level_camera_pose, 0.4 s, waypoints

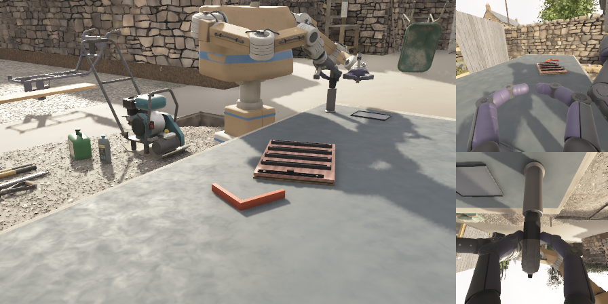R 456 285 1813, 51 64 57, -75 1 67, 24, tips 0 -21 146, 0 20 145. L 534 267 1698, -28 0 -96, -96 0 28, 9, tips 0 13 130, 0 -13 130. Base. Camera 1196, 0 33 95, 100 0 0
R614571703551564557425501567024t500500500i500500500 L634567674472500404404500528009t500500500i500500500 B500500500

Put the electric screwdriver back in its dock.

R614571703551564557425501567049t500489499i500514501
